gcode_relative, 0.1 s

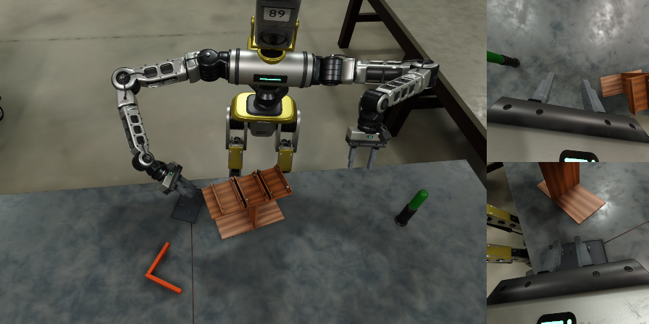R 394 -268 843, 13 76 -64, 99 -14 4, 26. L 408 291 1063, 42 0 -91, 0 -100 0, 50. Base. Camera 1067 -77 1880, -62 0 -78, -4 100 3

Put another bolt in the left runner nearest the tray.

T1 G91 G1 X-0.3 Y0.3 Z-12.2 A1.6 B0.6 C-0.2 S26.0
